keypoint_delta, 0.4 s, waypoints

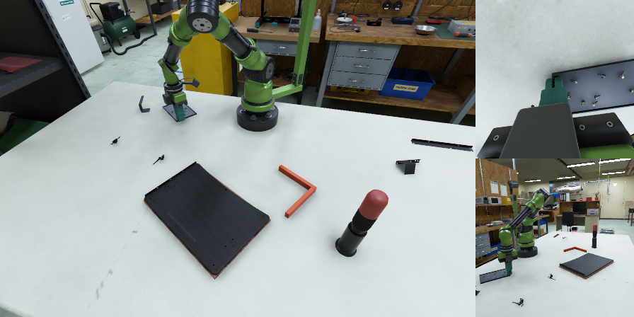R -253 527 813, 0 100 0, -60 -1 80, 3. Camera 542, -2 69 73, 100 2 0

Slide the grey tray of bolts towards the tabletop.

R504499485504500495499500502
